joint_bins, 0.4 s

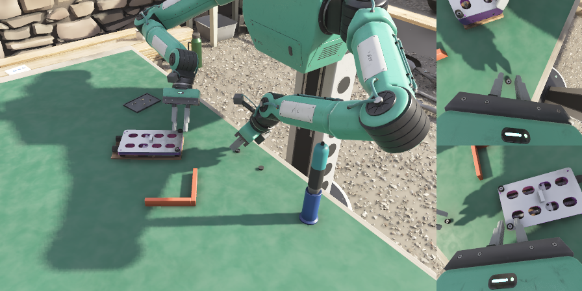R joints 50 43 -80 128 -144 64 36, 459 -56 807, 38 44 -82, 76 -65 0, 24. L joints 81 50 -125 138 28 -39 -138, 349 97 790, 19 -54 -82, -94 -34 1, 26. Torso joints 603. Base. Camera 975 887 1527, -46 -66 -59, -82 57 0

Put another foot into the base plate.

128 128 128 128 128 128 128 55 123 127 128 125 123 129 129 61 128 128 128 128
